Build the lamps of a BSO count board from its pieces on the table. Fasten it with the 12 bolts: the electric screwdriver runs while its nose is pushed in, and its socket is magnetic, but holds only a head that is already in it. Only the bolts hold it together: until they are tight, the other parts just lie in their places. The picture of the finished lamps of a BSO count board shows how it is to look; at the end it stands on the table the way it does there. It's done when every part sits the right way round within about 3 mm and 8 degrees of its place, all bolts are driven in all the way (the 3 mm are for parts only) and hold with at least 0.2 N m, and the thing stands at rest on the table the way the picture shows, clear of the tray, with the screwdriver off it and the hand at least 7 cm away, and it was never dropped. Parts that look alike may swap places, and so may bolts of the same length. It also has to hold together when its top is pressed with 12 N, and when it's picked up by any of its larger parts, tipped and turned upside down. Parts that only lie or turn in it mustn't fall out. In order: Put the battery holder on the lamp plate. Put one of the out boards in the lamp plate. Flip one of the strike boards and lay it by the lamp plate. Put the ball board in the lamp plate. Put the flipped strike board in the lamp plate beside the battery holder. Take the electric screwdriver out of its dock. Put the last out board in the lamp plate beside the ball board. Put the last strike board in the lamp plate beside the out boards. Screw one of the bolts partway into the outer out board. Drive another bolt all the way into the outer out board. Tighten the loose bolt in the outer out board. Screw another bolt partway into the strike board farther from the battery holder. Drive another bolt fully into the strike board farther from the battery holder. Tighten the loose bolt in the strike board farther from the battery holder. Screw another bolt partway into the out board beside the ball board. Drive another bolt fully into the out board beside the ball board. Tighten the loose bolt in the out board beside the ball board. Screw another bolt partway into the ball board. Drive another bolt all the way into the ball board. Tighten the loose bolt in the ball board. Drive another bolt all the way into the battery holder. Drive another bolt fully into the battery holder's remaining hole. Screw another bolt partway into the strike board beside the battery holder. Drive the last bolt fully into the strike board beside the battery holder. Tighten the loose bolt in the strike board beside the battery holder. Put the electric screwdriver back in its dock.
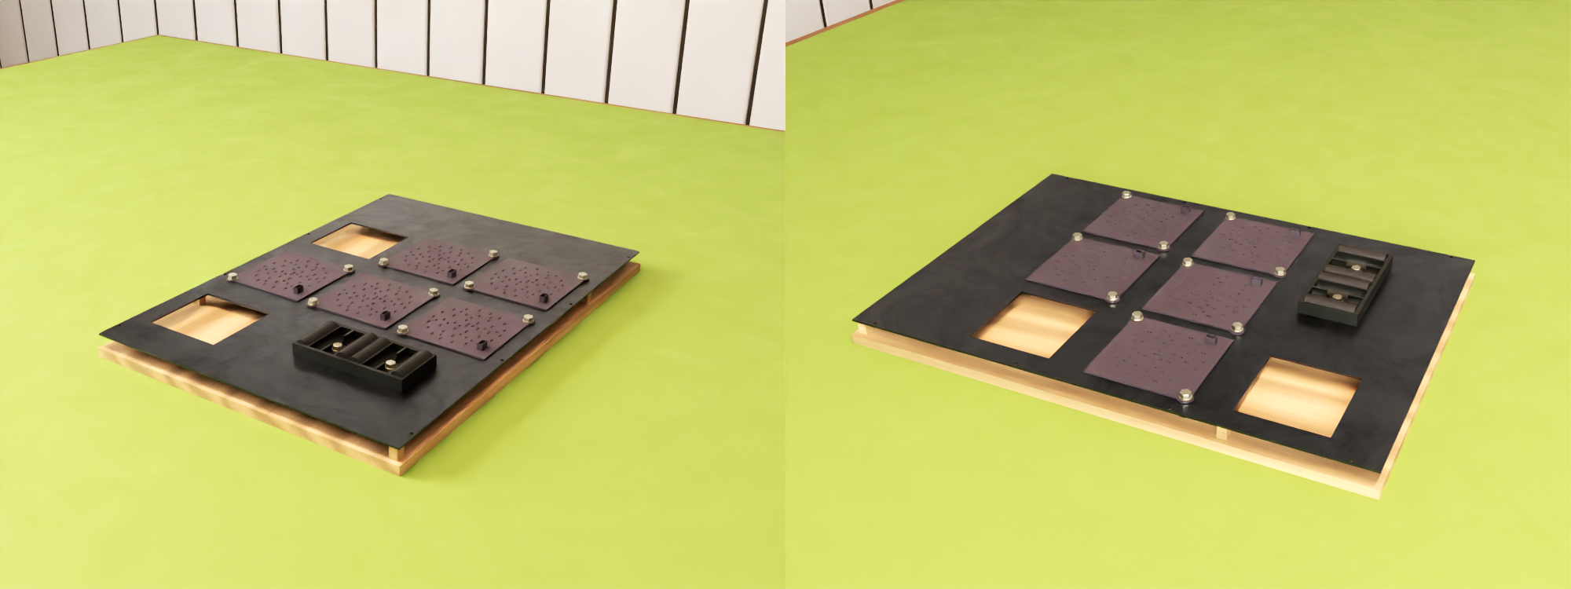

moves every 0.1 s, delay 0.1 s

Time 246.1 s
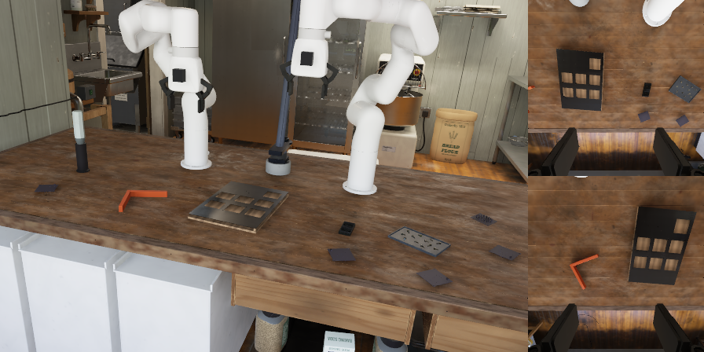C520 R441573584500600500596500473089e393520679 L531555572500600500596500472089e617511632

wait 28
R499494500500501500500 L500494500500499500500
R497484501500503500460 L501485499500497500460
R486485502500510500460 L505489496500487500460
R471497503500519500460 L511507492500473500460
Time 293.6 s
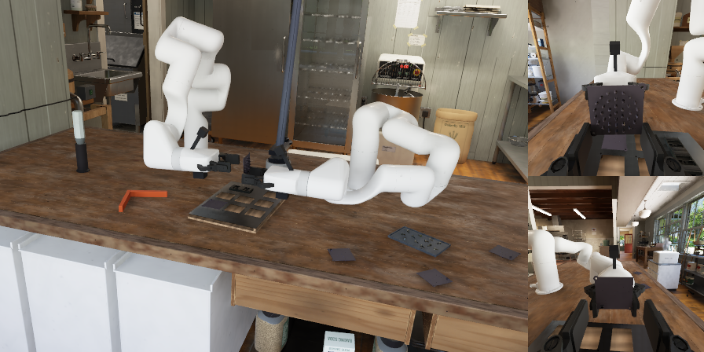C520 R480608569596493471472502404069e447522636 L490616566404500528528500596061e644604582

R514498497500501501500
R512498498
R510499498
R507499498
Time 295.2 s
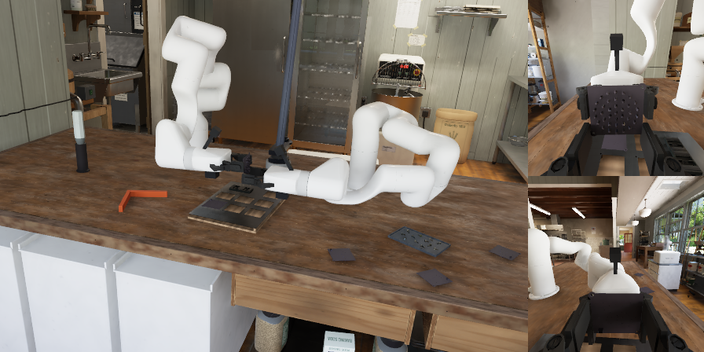C520 R488607567595494471471501404064e448520638 L490616566404500528528500596061e644604582

R500500500500500500496
hold
R500500500500500500490
R500500500500500500490
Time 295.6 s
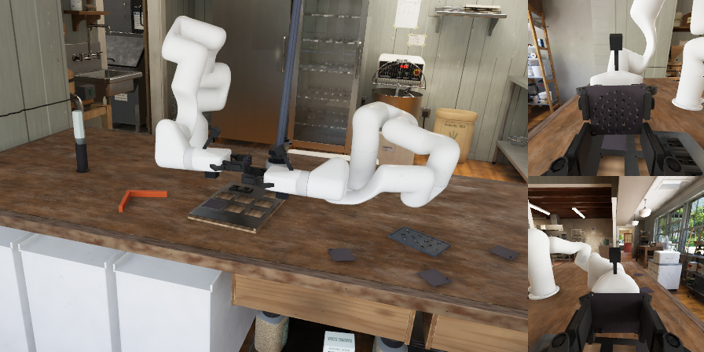C520 R488607567595494471471501404060e448520638 L490616566404500528528500596061e644604582

R501500500500500500490
hold
hold
hold
R500500501
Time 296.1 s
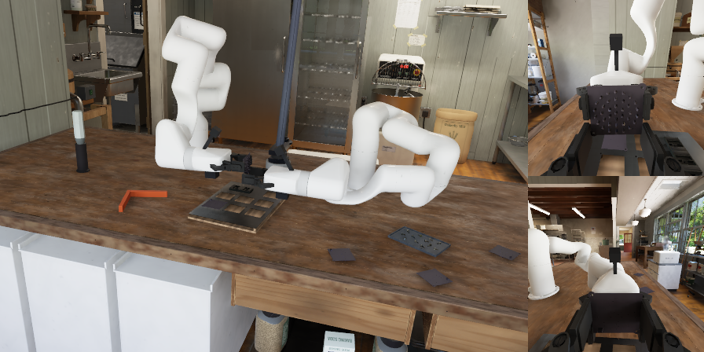C520 R488607567595494471471501404060e448520638 L490616566404500528528500596061e644604582

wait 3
L500500499500500500515
L500500499500500500510
hold
hold
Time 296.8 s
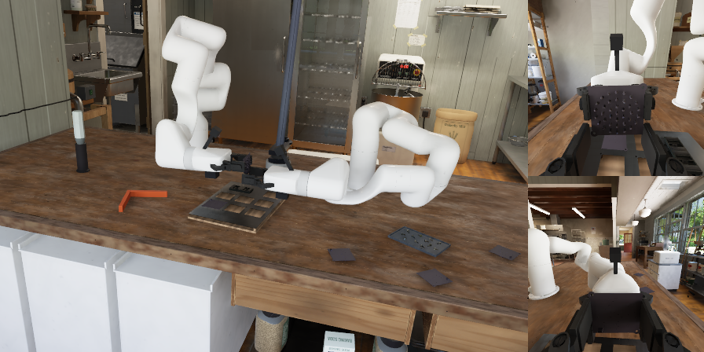C520 R488607567595494471471501404060e448520638 L490616566404500528528501596072e644604582

hold
hold
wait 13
R498500500501500501500 L502500499
R490502501502500504500 L510498496500499499500
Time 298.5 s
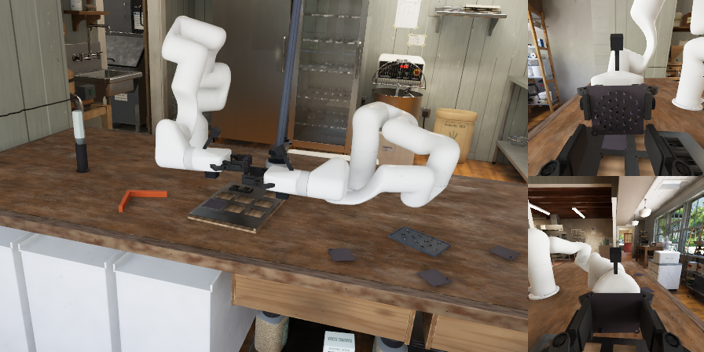C520 R488607567595494471471502404060e448520638 L490616566404500528528500596071e644604582

R484505502503500510500e497492512 L517494491500499498460
R486511498506500521500 L519485484499497496460
R495515493510499531500 L517476479499495493460
R500515489511500536500 L512465473498494490460
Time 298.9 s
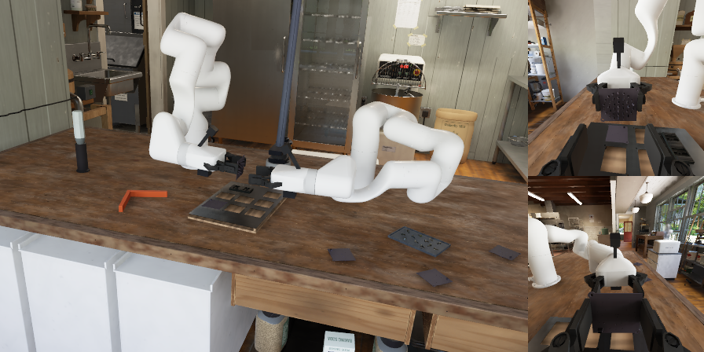C520 R483611567594517472471502404060e446515648 L497612561403505524524500597063e650594585

R503514488510501537500 L507461470498492488460
R506514487510501537500 L505457469498490487465
R507514485510501537500 L506458469499488486500
R508515483511501537500 L507459466499485484500
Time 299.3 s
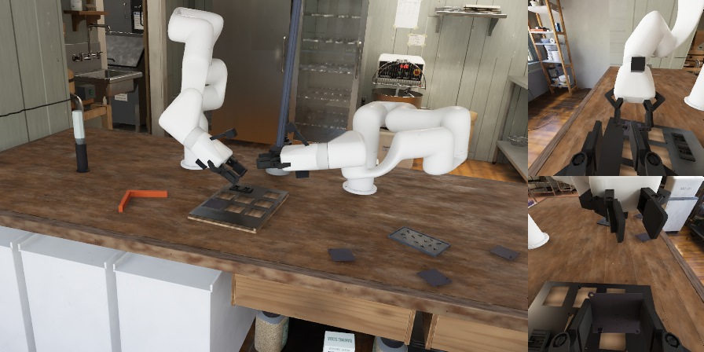C520 R484618562572566478469502405060e446511657 L501595548403523511511499599026e649566585

R510517481510501537500e537512490 L509460465500481483500
R512521478510501535500 L512465466503476482500
R515524475510501533500 L515469464504471481500
R513525477509501527500 L517477467506469481500
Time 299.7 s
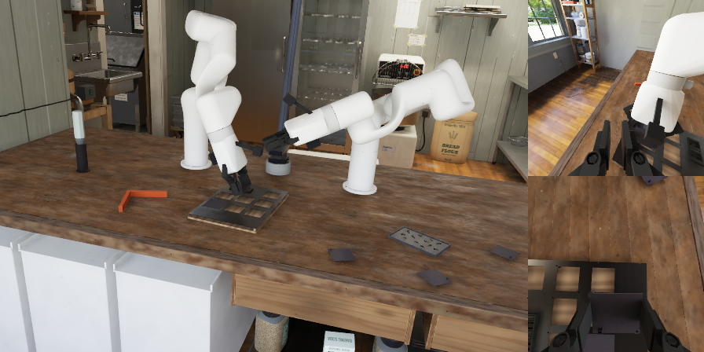C520 R488625553528595491467501406060e465520650 L506578532414548482479497598014e636528602

R511526482507501520500 L518486472508467482500
R506523488503501512500 L519496477509466485500
R505520494502500507500 L517503480510465487500
R503513497e510512495 L519511482512465489500
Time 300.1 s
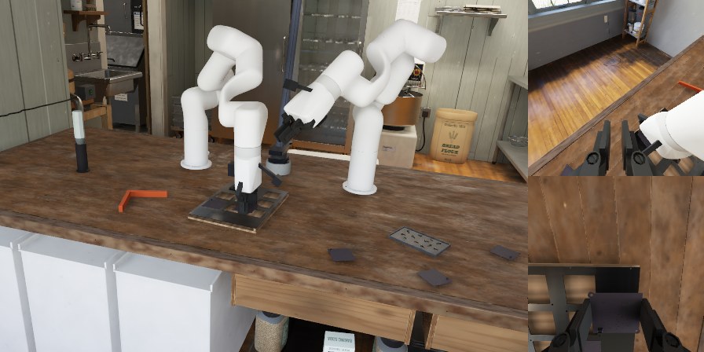C520 R492636546502600499465500406060e478532642 L514573521445570454434497575014e607509626

R501508499 L521513484513465491500
R500504500 L522513486513463493500
L521515489512464495500
L521518491512463497500
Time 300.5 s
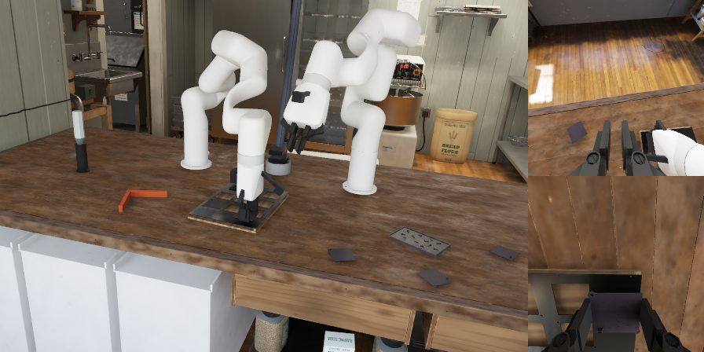C520 R492639545501600500466500406060e479534641 L522579514481584449404496529014e594508626

L521520492512463499500
L519523495512463501500
L520525496511464502500
L521527497511463504500
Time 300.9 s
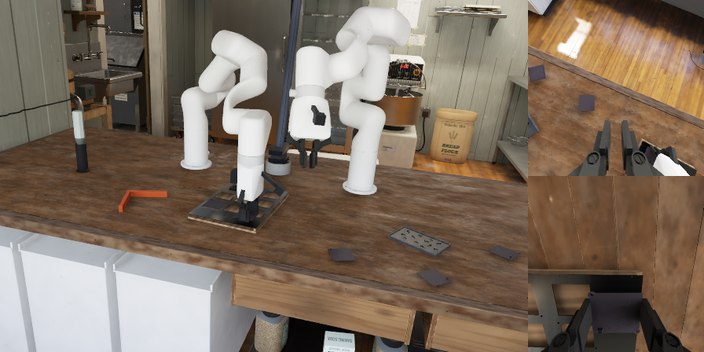C520 R493639546501600500466500406060e479534642 L531589511506592462404495474014e584509619

L520529499510464505500
L520530499508463506500e481507487
L517532500507464507500
L518534500506463508500
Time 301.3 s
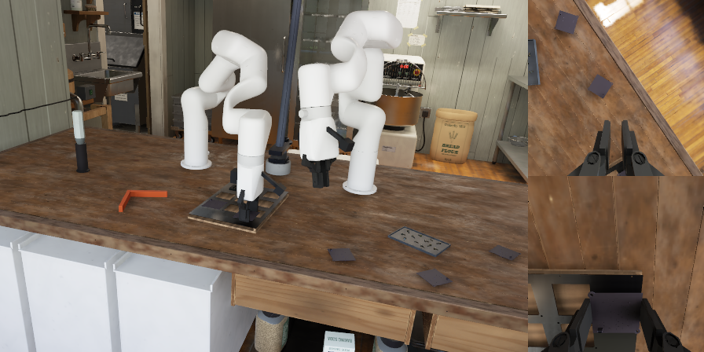C520 R492639546501600500466500406060e479534642 L540602511514597482433496426014e576512613

L519535500505463509500
L517537501504465509500
L515537501504467508500
L513532500503473507500
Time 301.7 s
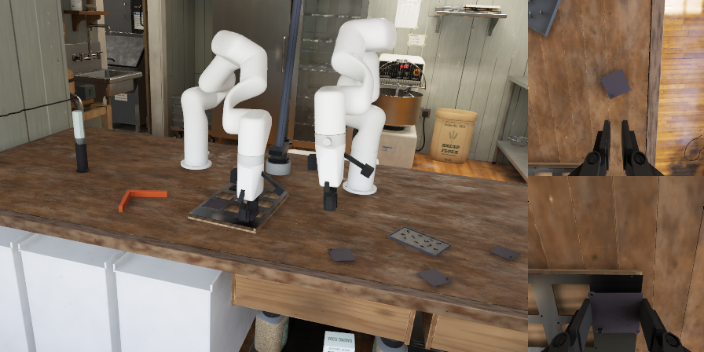C520 R492639546501600500466500406060e479534642 L547618511508600495482497402014e572516607

L511528500502480506500
L507524500501487504500
L504520501501492502500
L502515501501496501500
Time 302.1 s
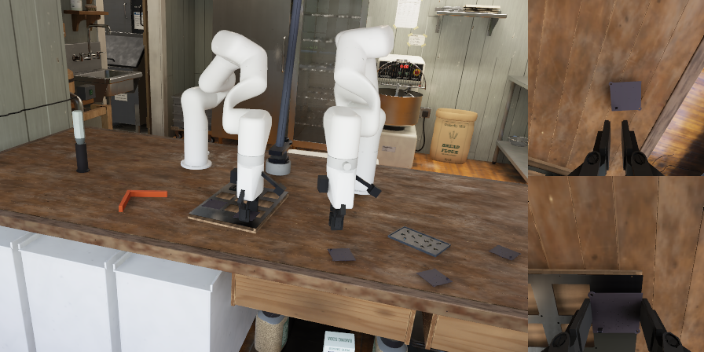C520 R492639546501600500466500406060e479534642 L551629511501600500510500401014e570519602

L500509500
L500504500
hold
hold
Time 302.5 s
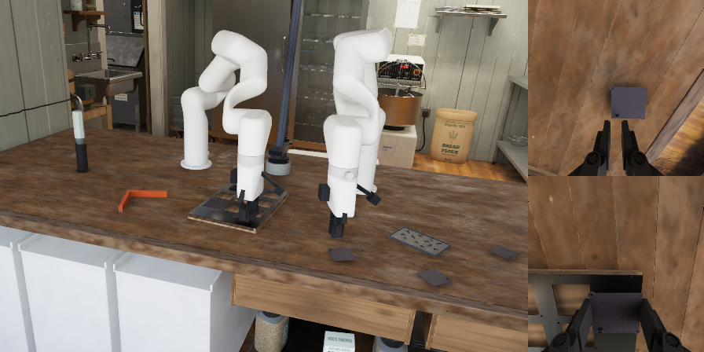C520 R492639546501600500466500406060e479534642 L551633512500600501512501401014e569519601

hold
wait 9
R500503499 L499506499
R499507498500501500500 L499513498
R499508499 L500517499
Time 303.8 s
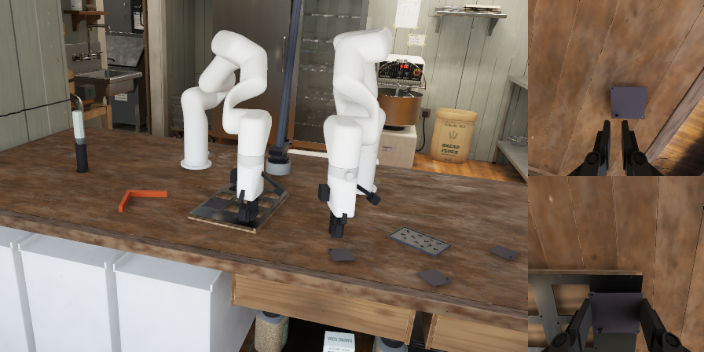C520 R492640545500600500465500406060e479535641 L551635511500600501512501401014e568520600

R500506499 L500516499
R500503499 L499515499
L500514500
L500508499
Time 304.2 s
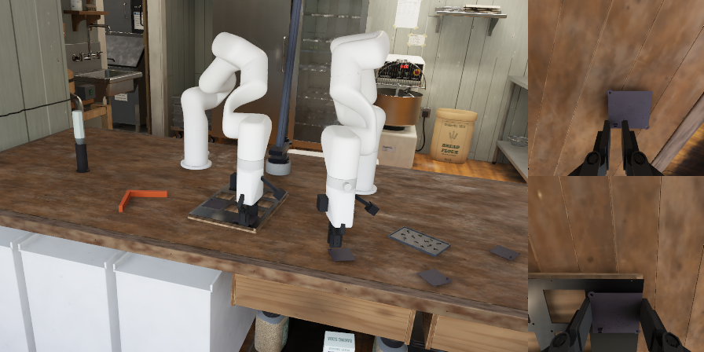C520 R492642545500600500465500406060e480535640 L551642511501600501512501401014e566523597

L500506500
L499504501
hold
hold
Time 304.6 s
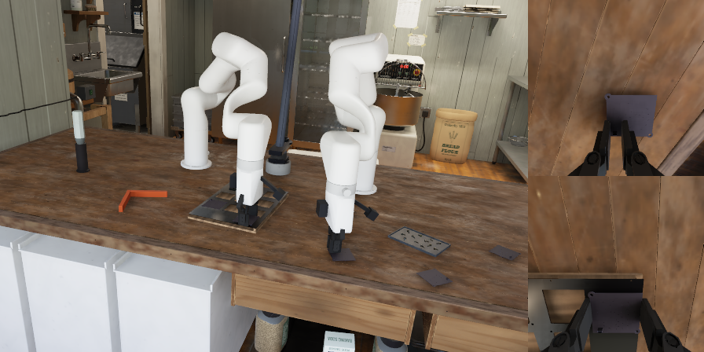C520 R492642545501600500465500406060e480535640 L551644511500600501512501401014e565524596

L500500500
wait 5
R500500500500500500515 L500500500500499500497
R500500500500500500509
L500500500500500500500
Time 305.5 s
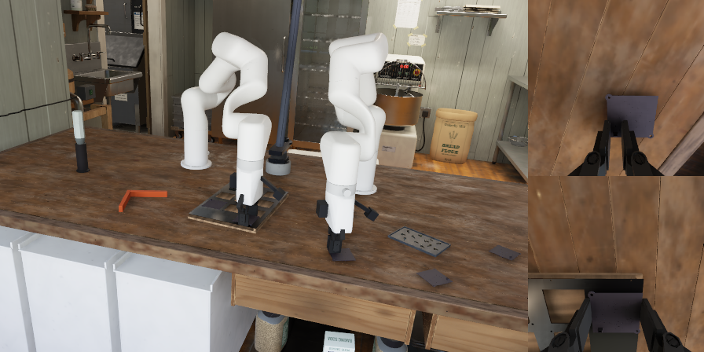C520 R492642545501600500465500406068e480535640 L551644511500600501513500401011e565524596

hold
hold
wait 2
L500500500500500500503
L500501500
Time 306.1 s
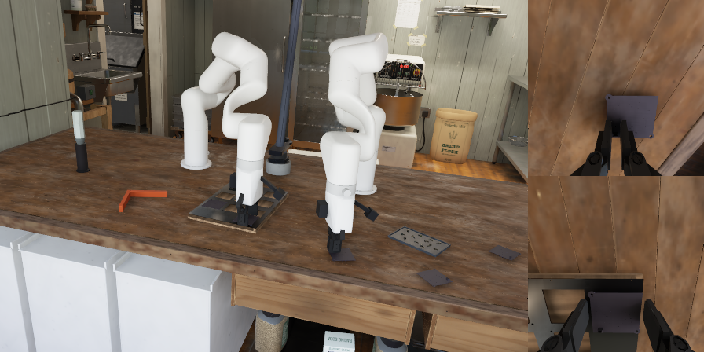C520 R492642545501600500465500406069e480535640 L551644511500600501513500401011e565524596

hold
L500502500500500500495
L500502500500500500486
hold
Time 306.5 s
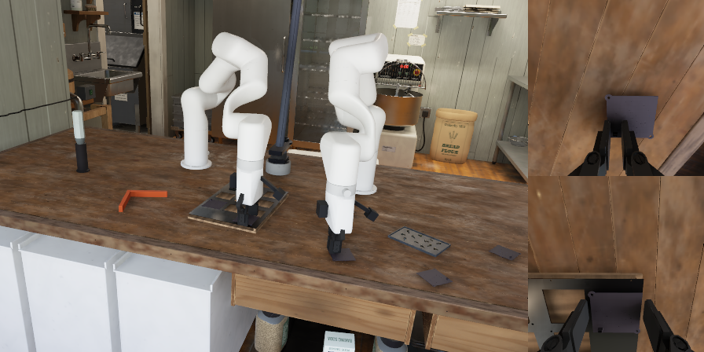C520 R492642545501600500465500406069e480535640 L551644510500600500513500401011e565524596

hold
hold
hold
hold
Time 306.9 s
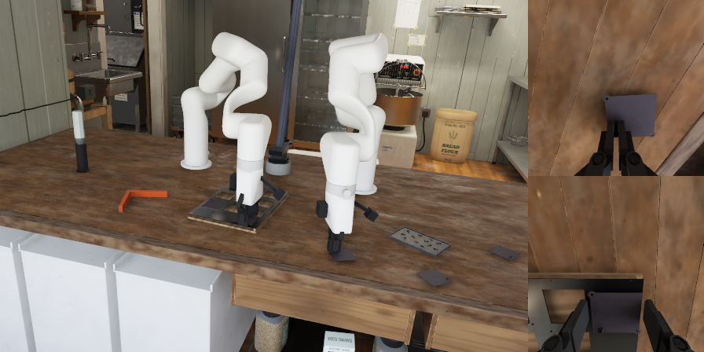C520 R492642545501600500465500406069e480535640 L551644511500600500513500401005e565524596

hold
hold
L500502501500500500500
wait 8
R500499500
R500492500
R500485501500500500460
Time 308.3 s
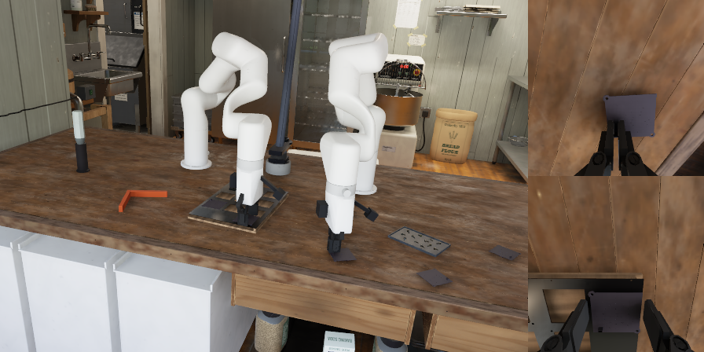C520 R492641545501600500465500406069e479535641 L551644511500600500513500401005e565524596

R497481504500500500460
R495484510501500500460
R494487512500500500460
R494493513500500501460
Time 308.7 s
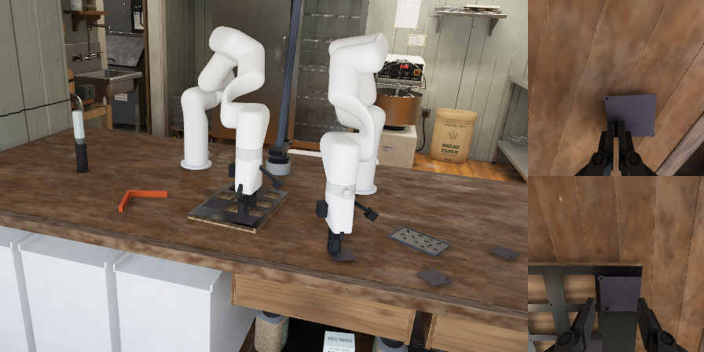C520 R490634548501600500465500406044e476529645 L551644511500600500513500401005e565524596

R496497511
R498498506
R498498502
hold
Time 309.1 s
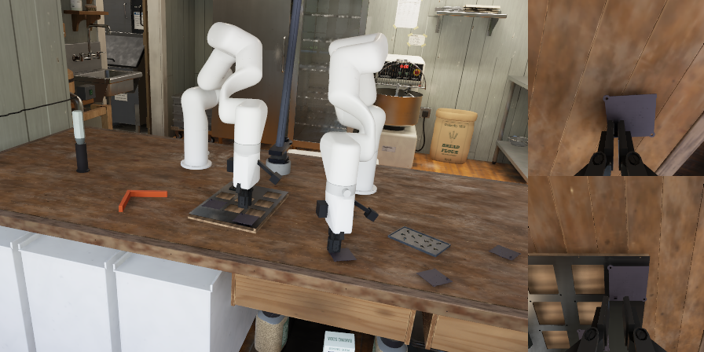C520 R489633551500600500465500407014e475527647 L551644511500600500513500401005e565524596

hold
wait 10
R500501500
R499507500
R499513500e506506497
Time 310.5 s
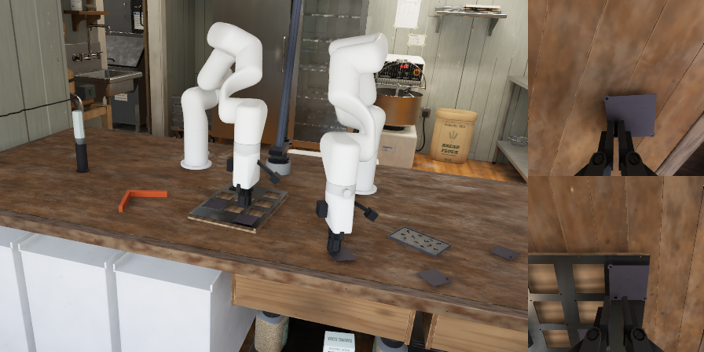C520 R489633551500600500465500406013e475527647 L551644511500600500513500401005e565524596

R499514500
R501511500
R499509499
R500508501
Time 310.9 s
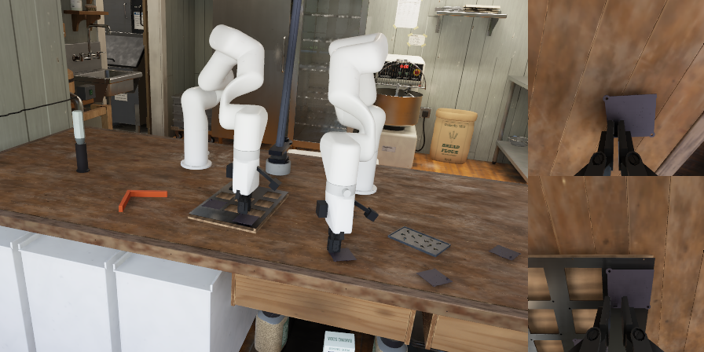C520 R489638551500600500465500406013e477530645 L551644511500600500513500401005e565524596

hold
hold
hold
R500500500
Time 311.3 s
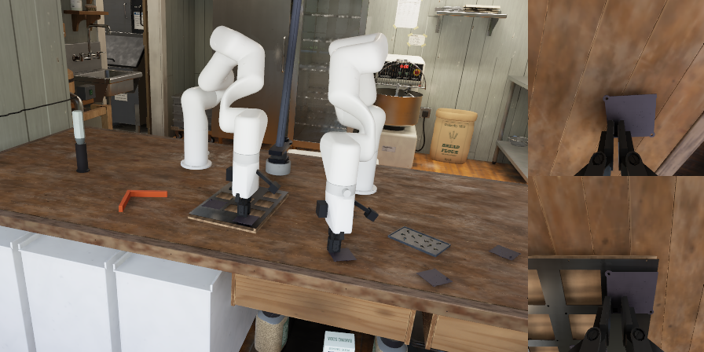C520 R489640551500600500465500406013e477530645 L551644511500600500513500401005e565524596

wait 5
R500500500500500500497
hold
R500500500500500500495
R500500500500500500504
hold
hold
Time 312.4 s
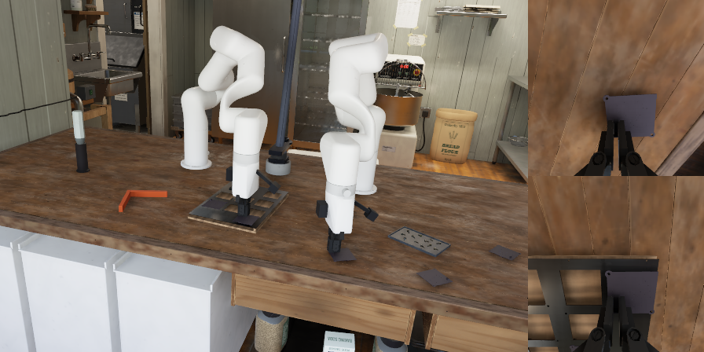C520 R489640551500600500465500406007e477530645 L551644511500600500513500401005e565524596

hold
R500501500
hold
R500502500
R500502500500500500493
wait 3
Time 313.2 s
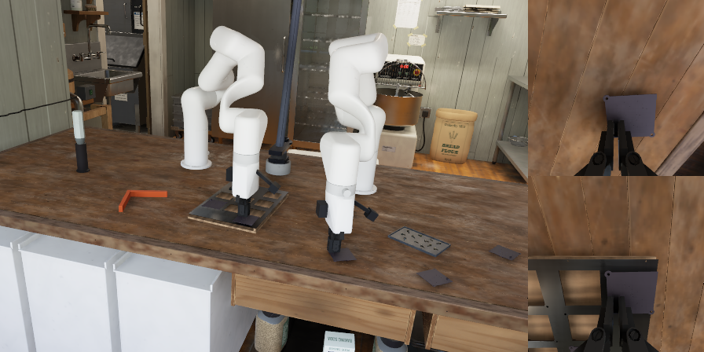C520 R489640551500600500465500406005e477530645 L551644511500600500513500401005e565524596

hold
hold
hold
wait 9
R499495502
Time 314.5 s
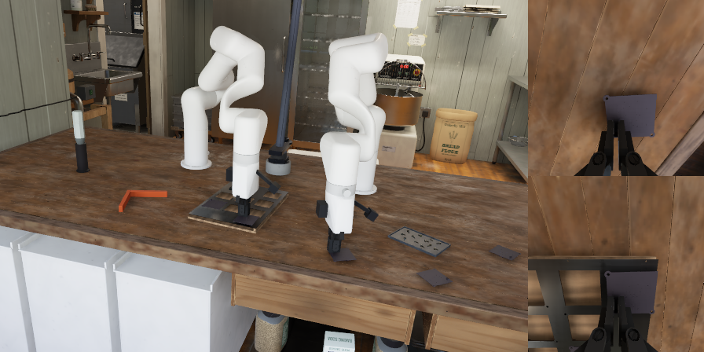C520 R489640551500600500465500406005e477530645 L551644511500600500513500401005e565524596

R499486504
R496478509
R492478519
R486483531e482477526
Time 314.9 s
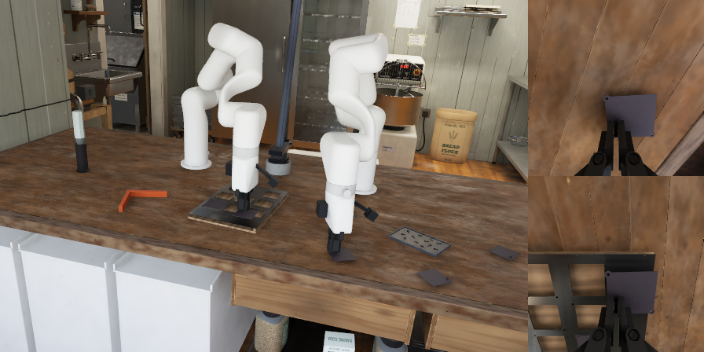C520 R487634555500600499465500406005e473524650 L551644511500600500513500401005e565524596

R483488540500501500500
R481495545
R481497545
R480501547501501501500
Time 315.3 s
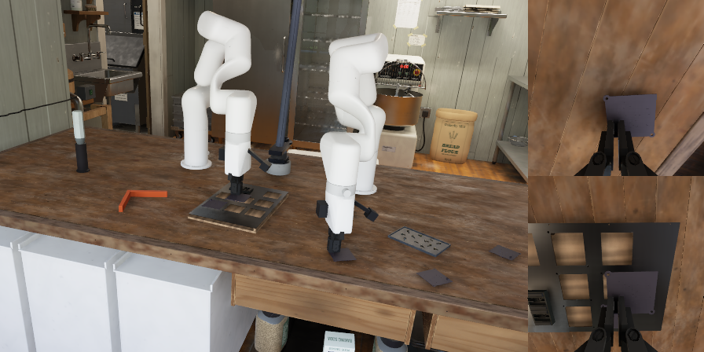C520 R480629572501600499464499407005e458513663 L551644511500600500513500401005e565524596

R480505547
R482510544501501500500
R487511534
R491511524
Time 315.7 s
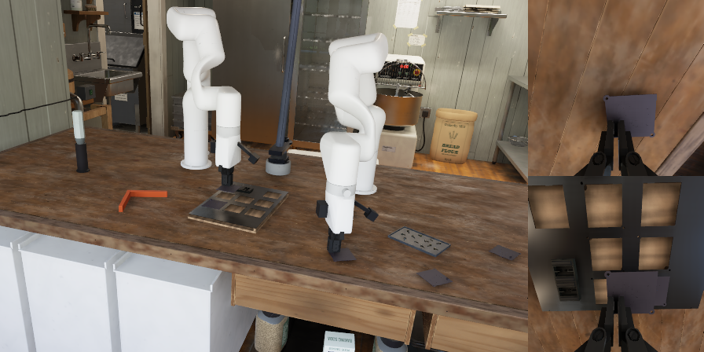C520 R472632591501600500462500407005e430509666 L551644511500600500513500401005e565524596

R493513515
R496512508
R498509503
R500505500
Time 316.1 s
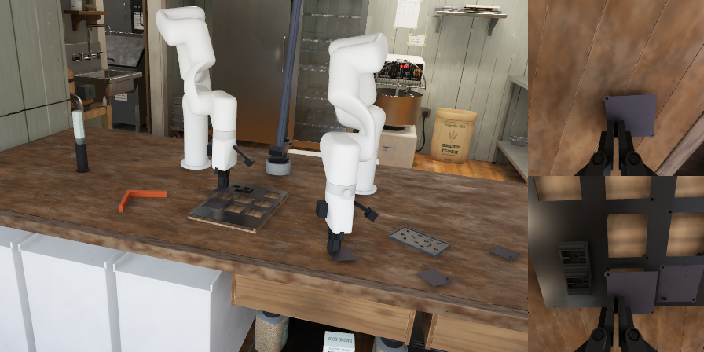C520 R470637597501600500463500407005e430509666 L551644511500600500513500401005e565524596

hold
hold
hold
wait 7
R501503501
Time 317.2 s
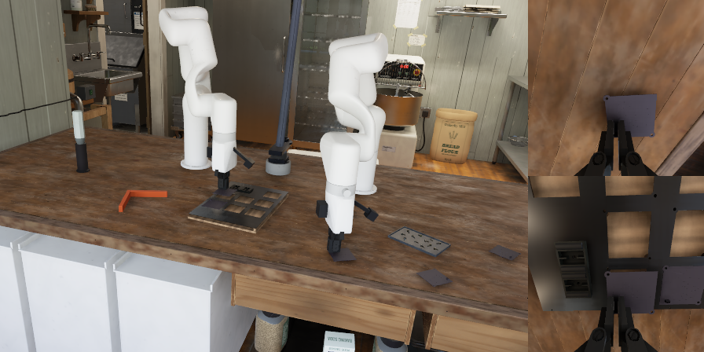C520 R470638597501600500462500407005e431509666 L551644511500600500513500401005e565524596

R501507501
R501508501
R501506500
R500505500
